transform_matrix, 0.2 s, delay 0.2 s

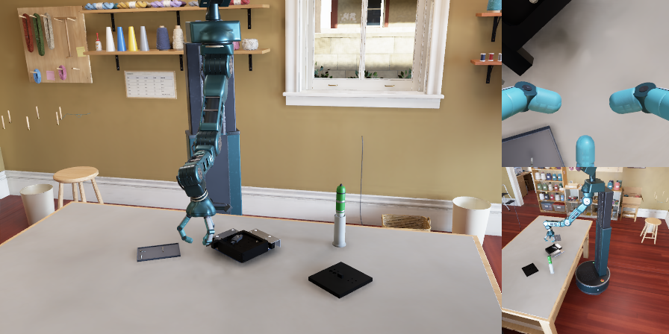R 533 -176 827, 24 -12 -96, 72 -64 26, 49, tips 0 -33 137, 29 16 137, -28 16 137. Base. Camera 1959 -369 1548, -92 24 -30, 26 96 -3
matrix: 0.650 0.721 0.240 0.533 0.757 -0.643 -0.119 -0.176 0.068 0.259 -0.963 0.827; gripper: 0.049; thumb: 0.000 -0.033 0.137; index: 0.029 0.016 0.137; middle: -0.028 0.016 0.137
base: 0.000 0.000 0.000

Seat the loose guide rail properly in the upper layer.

matrix: 0.933 0.331 0.144 0.520 0.342 -0.937 -0.064 -0.131 0.114 0.109 -0.988 0.838; gripper: 0.050; index: 0.028 0.016 0.137; middle: -0.029 0.017 0.138
